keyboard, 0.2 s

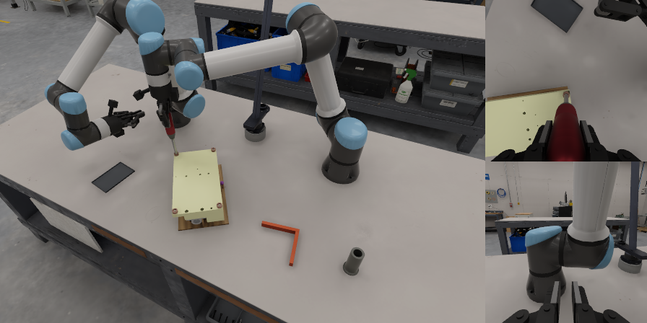R -451 713 1035, 60 17 78, 79 -1 -61, 14. L -288 639 898, -2 100 0, 0 0 100, 33. Camera 911, -2 69 72, 100 2 0

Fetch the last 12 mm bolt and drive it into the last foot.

L> x9
